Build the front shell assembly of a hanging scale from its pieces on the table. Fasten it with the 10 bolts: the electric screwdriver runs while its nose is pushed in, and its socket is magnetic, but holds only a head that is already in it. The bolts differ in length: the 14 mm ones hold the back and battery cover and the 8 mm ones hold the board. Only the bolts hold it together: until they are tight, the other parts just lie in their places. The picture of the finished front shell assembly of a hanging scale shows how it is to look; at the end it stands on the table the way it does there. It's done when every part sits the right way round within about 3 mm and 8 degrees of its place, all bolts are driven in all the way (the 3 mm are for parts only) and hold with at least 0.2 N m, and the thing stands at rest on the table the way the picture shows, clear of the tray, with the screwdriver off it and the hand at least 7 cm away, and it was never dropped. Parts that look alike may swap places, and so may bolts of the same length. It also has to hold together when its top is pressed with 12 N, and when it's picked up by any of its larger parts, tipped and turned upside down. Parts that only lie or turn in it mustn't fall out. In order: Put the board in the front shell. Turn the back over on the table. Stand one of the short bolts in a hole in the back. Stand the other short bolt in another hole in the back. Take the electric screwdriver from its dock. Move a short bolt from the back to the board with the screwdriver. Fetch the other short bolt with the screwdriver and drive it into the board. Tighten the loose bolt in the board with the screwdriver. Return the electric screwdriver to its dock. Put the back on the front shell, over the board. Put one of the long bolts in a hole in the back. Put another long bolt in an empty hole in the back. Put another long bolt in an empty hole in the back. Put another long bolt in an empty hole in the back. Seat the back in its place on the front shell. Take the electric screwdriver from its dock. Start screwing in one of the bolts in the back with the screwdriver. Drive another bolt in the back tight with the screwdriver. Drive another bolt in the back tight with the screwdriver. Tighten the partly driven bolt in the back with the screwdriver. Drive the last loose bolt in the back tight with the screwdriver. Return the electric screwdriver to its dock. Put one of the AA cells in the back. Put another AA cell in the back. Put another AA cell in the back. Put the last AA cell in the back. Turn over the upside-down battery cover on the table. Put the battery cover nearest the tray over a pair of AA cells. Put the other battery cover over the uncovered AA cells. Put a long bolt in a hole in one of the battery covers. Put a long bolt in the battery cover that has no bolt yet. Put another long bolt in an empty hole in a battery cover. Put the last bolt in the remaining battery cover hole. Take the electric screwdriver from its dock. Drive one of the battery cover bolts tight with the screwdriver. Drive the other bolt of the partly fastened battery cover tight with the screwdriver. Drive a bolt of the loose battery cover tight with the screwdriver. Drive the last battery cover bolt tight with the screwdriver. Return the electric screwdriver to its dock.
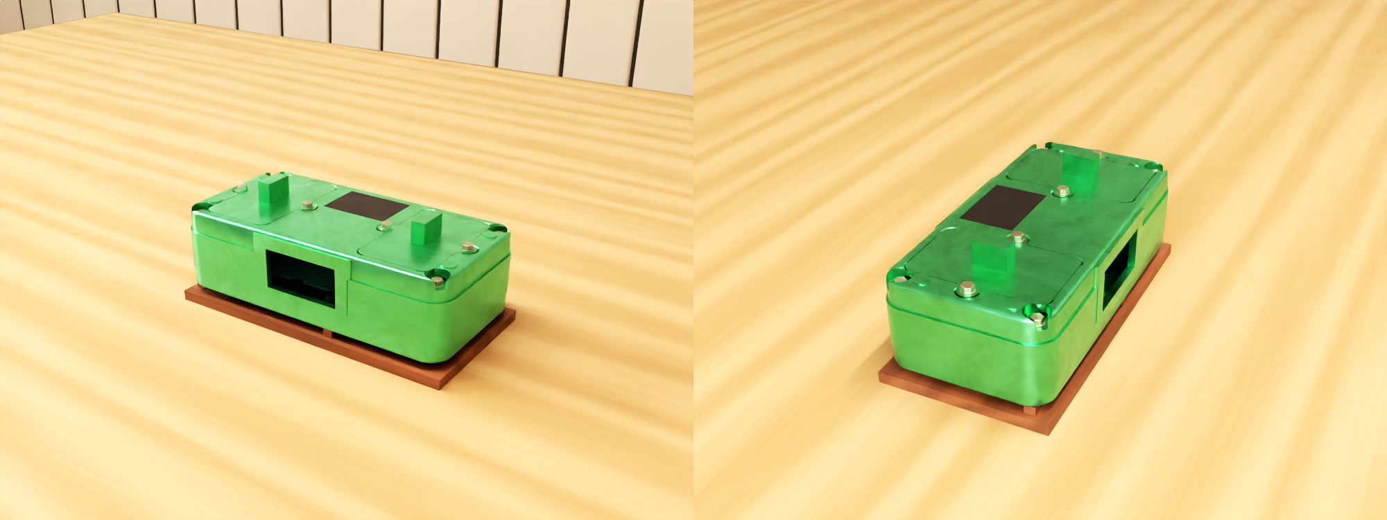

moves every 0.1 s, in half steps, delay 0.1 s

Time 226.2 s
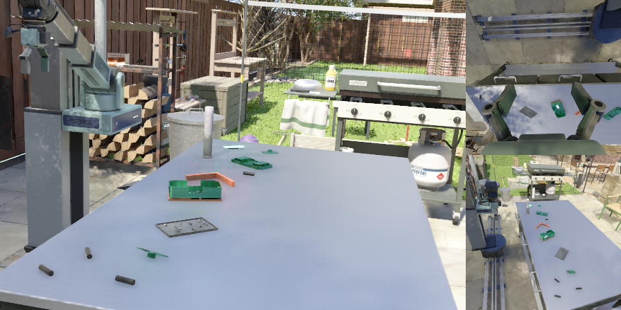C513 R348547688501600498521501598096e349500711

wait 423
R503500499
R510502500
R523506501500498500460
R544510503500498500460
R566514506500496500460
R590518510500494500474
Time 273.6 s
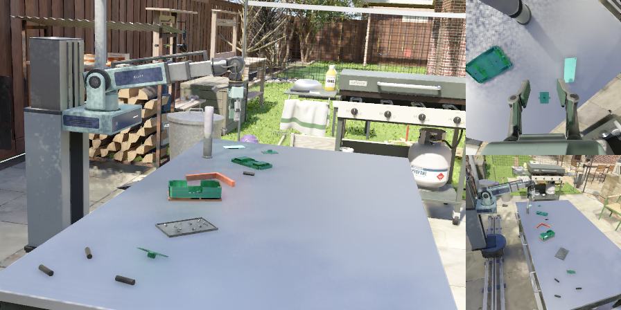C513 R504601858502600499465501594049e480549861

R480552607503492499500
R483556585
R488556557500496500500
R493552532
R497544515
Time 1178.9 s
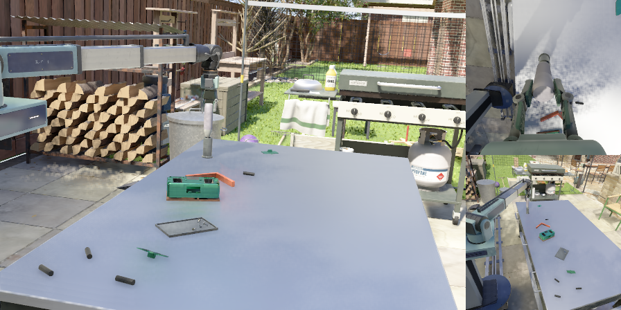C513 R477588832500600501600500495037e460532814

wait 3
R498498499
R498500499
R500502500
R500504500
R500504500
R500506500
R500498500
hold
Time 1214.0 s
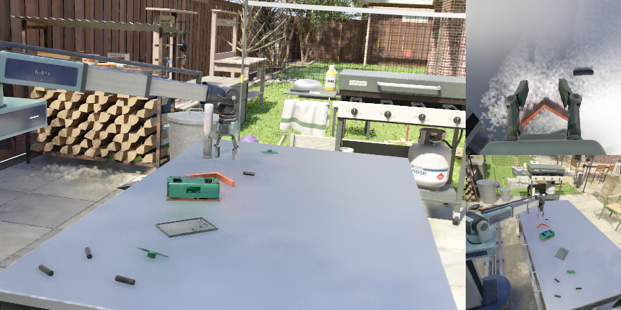C513 R498625774501600500595499469056e477565762

R537504489
R554506484
R572508479502500501500
R584510475
R583514474
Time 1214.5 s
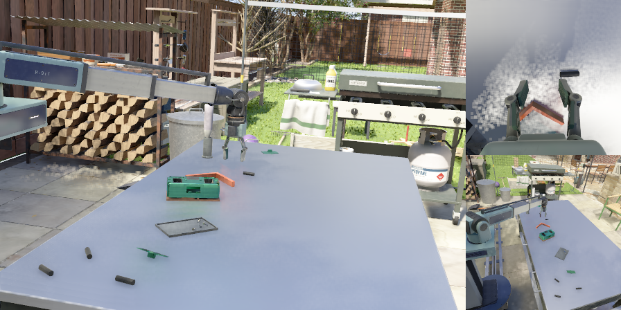C513 R508626771501600500595499469056e485566760

R573520477
R552528484501498498500
R534534489
R516534494
R507532497500500500500
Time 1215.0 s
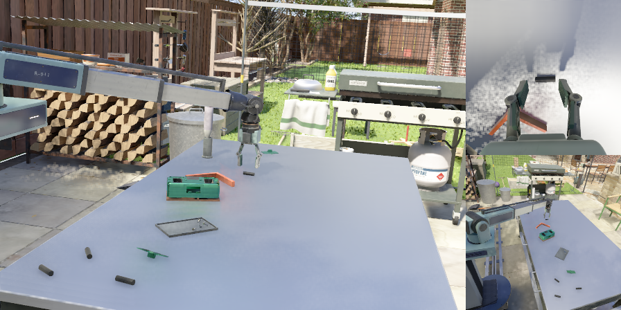C513 R521631767501600501595500470056e498570756

R503526499
R500522500
R499516502
R499510502
hold
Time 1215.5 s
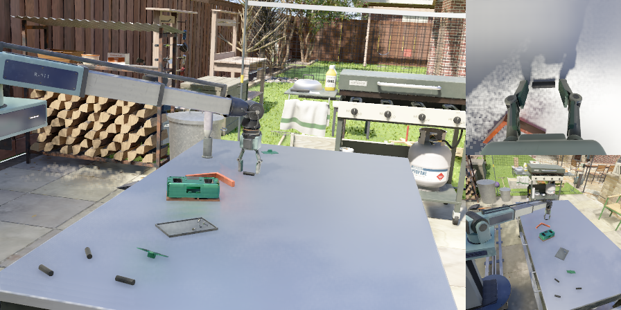C513 R521636767501600501595500470056e499575756

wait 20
R500500500500500500484
hold
hold
hold
hold
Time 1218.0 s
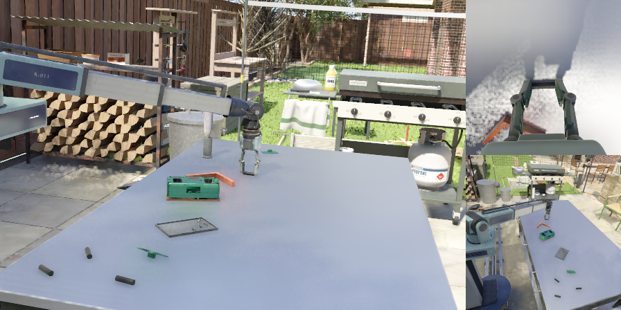C513 R521636767501600501595499470043e499575756

hold
R500502500500500500495
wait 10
R500500500
R500494500
R500484500
R499470497500498500500
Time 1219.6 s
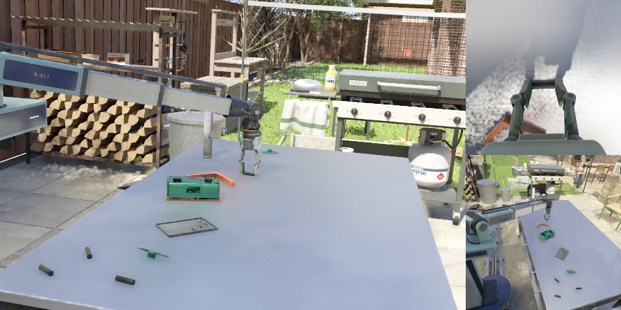C513 R521636767501600501595500470043e499575756

R497458493500496500500
R492454480500486500500
R485456466500474500500
R475460444500460500500
R467462427500446500500
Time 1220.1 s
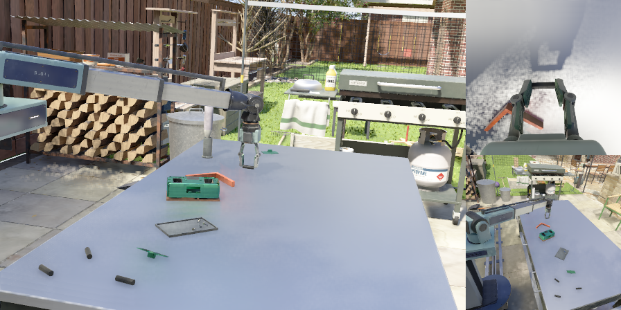C513 R520628764501600501597499476043e498568754

R461464411500436500500
R456466400502428501500
R454468397501424503500
R453470394499422502500
R452472395499422502500
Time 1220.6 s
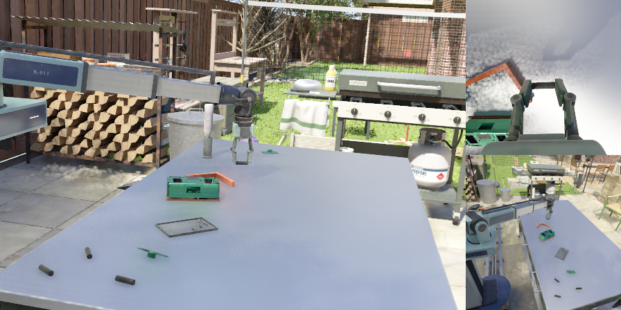C513 R513621746501600502598499522043e489561736

R452474393500422500500
R451476394500420500500
R451478394500420500500
R451480394499420502500
R452480395499422502500
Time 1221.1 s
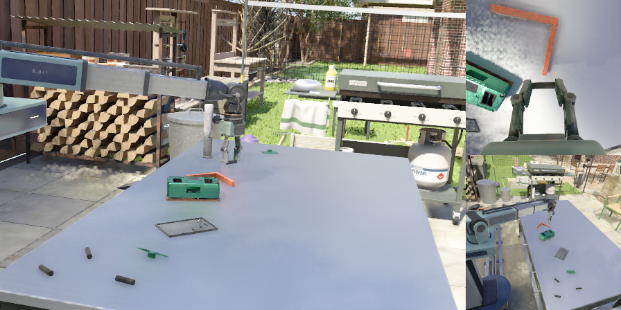C513 R503615724501600501570499571043e479556716

R453482394499422502500
R452482395499422502500
R453486401499426502500
R458492409497432501500
R464500425498442499500
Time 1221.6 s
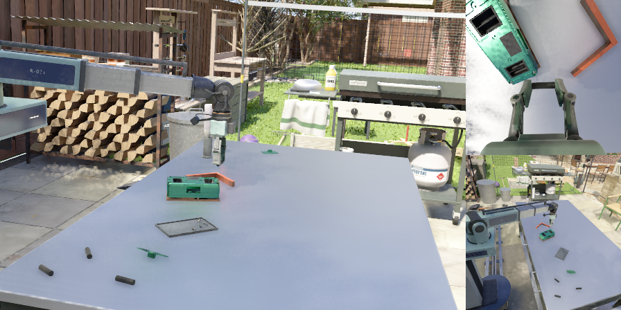C513 R493612702500600500521500598043e469553697

R471510439498454499500
R482520459500468500500
R489528473499482502500
R496528488
R498526496
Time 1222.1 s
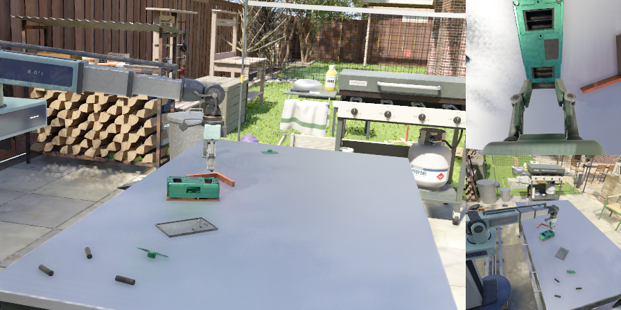C513 R487614690500600499490501599043e463555687

R498518499
R500512500
R500506500
hold
R500502500
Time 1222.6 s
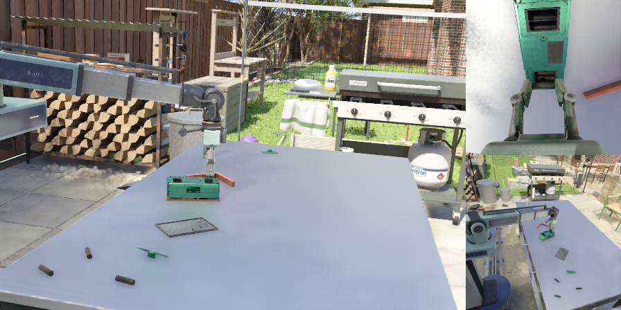C513 R487618689500600499489501599043e463558687

hold
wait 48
R502506501501498498500
R502512501
R503516502
R503518502
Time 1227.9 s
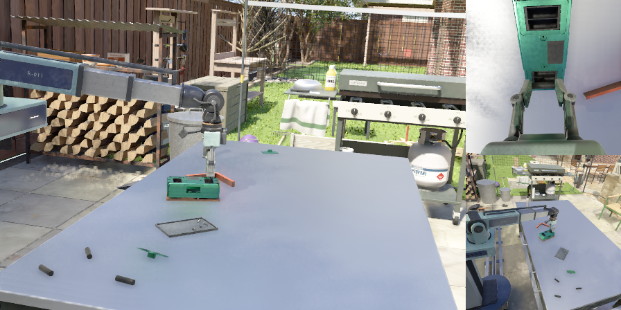C513 R487619689501600499488501599043e463559687

R503518502
R502516501
R500512500
R499508502
R499506502
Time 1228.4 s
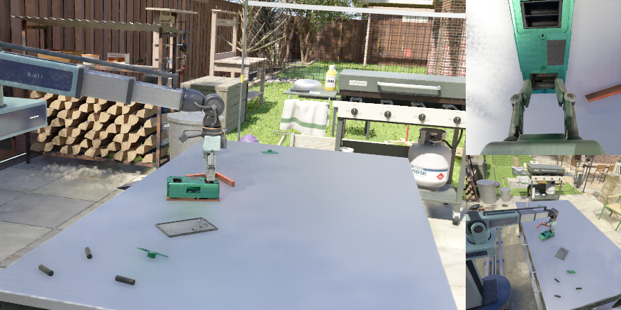C513 R488622689501600499488501599043e464562687

hold
R499504502502500501500
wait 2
R499506502
R499508502
R499510502
R499512502
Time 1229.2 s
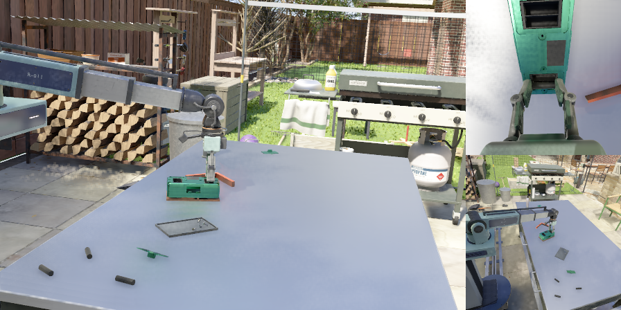C513 R487623690501600499488501599043e464562687

hold
hold
hold
hold
hold
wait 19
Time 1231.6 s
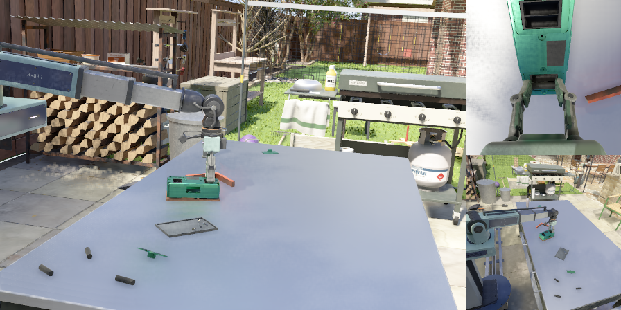C513 R487623690501600499488501599043e463563687

hold
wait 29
R502498501
R500494500
R501490498
R502488497
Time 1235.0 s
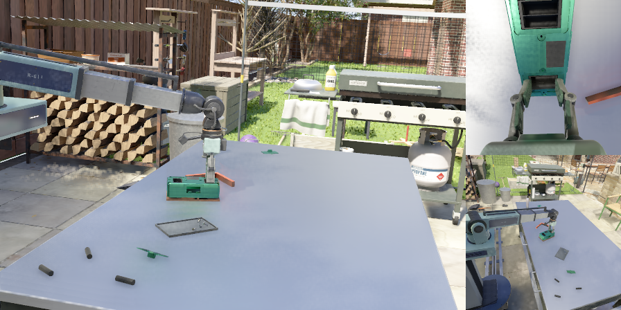C513 R487624690500600500488500599043e464563687

hold
R501498498
hold
R500504500
hold
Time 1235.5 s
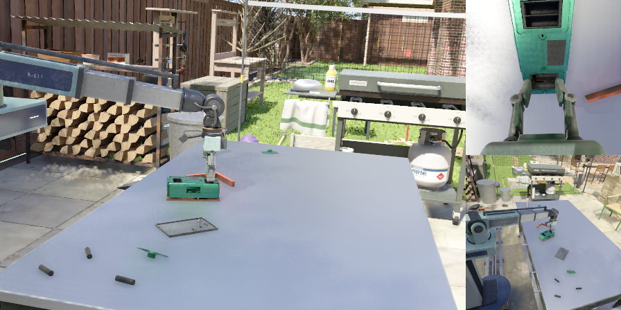C513 R488622689500600500488500599043e464562687

R499502502
R499502504
R498502506
hold
hold
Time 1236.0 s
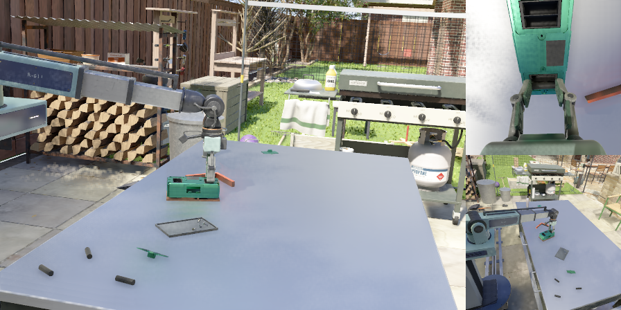C513 R487623690500600500488500599043e464563687

R500504500
R500506500
hold
R500504500
hold
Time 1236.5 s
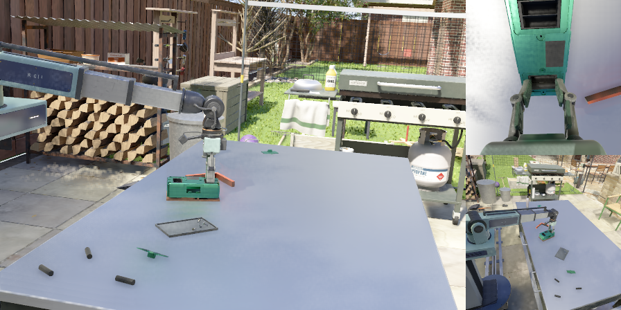C513 R487624690500600500488500599043e464563687

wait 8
R500500500500500500514
R500500500500500500505
hold
hold
hold
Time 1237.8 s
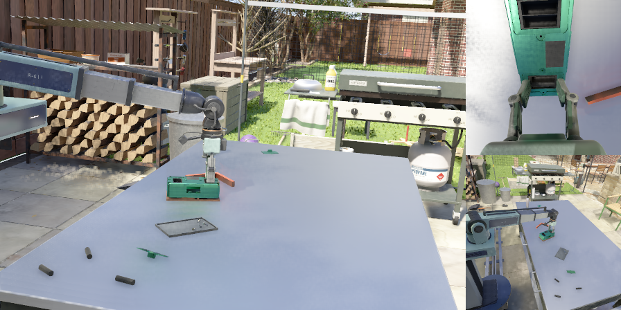C513 R487624690500600500488500599048e464563687

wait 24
R500492500
R500482500
R498468499
R496460495500500500507
R488462482500498500500
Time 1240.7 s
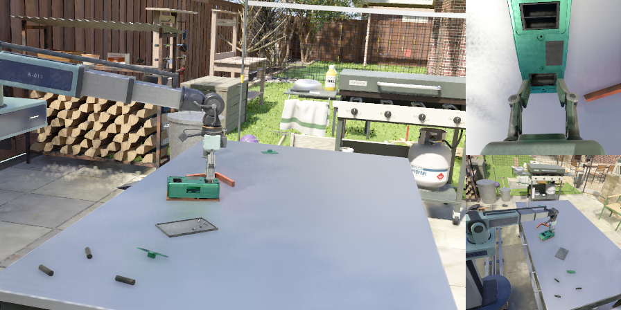C513 R487621690500600500488500599048e463561687

R476470464
R460480444500496500500
R447488425501496498500
R433496409501494498500
R426502399500492500500
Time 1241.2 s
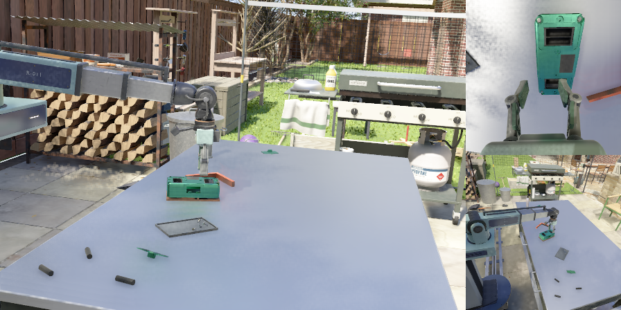C513 R480615680501600500486500599055e458556680

R422506394500492500500
R421508391500492500500
R420508390500492500500
R420510390498492499500
R420510390498492499500
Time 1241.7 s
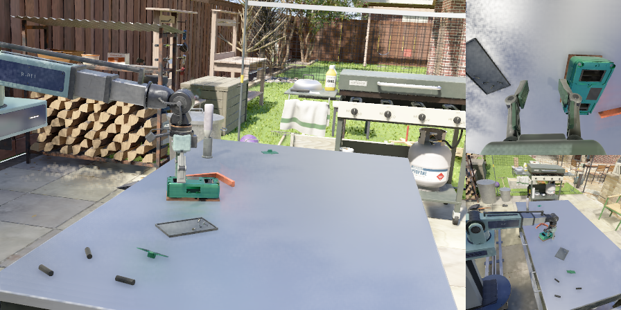C513 R464617657501600501480500598055e442556661

R420510390498492499500
R421510389499492502500
R422512390499492502500
R422514390500492500500
R422514390500492500500
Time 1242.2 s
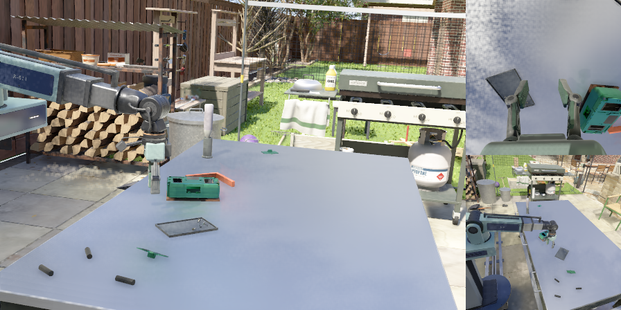C513 R448619634502600500474500597055e426558642

R421514389500492500500
R421514389
R421514389499492502500
R421514391497492501500
R423514392498492499500
